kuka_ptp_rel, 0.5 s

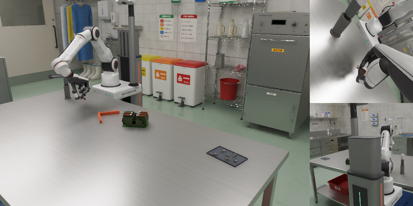R joints -21 35 84 -32 123 129, 490 210 39, -10 22 -97, -92 -39 0, 0, tips 25 51 155, 26 80 157, 9 63 93, -14 60 83, -31 58 75. Torso joints 367. Base. Camera 1454 1709 598, -71 -62 -33, -65 76 -1

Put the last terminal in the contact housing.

PTP_REL {A1 -8.50, A2 3.57, A3 -9.81, A4 -16.51, A5 13.82, A6 -16.42}
SET_thumb({thumb_x 0.0, thumb_y -1.1, thumb_z 0.1})
SET_index({index_x -0.1, index_y 1.0, index_z 0.9})
SET_middle({middle_x 0.0, middle_y -1.2, middle_z 2.4})
SET_ring({ring_x 0.3, ring_y -1.0, ring_z 3.6})
SET_little({little_x 0.4, little_y -0.1, little_z 1.4})
